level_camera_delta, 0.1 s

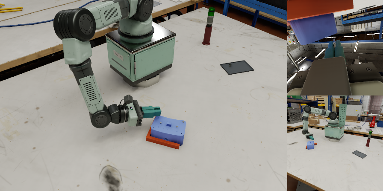R 52 722 753, 95 17 27, -27 -2 96, 6. Camera 816, 0 65 76, 100 0 0

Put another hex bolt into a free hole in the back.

R499505499500500500498
